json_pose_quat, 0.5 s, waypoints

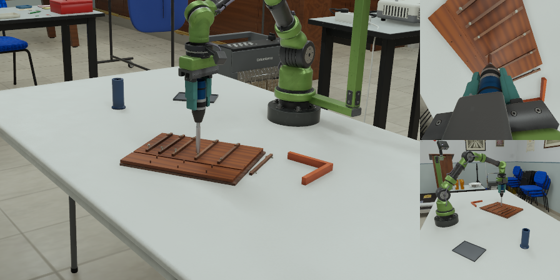R 483 155 165, 0 0 -100, -98 -20 0, 37. Camera 1341 1396 598, -55 -76 -33, -81 58 2
{"arm": {"position": [0.483, 0.155, 0.165], "rotation": [0.000, 0.775, -0.632, 0.000], "gripper": 0.037}}

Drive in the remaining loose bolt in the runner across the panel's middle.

{"arm": {"position": [0.484, 0.154, 0.176], "rotation": [0.000, 0.775, -0.631, 0.000], "gripper": 0.000}}
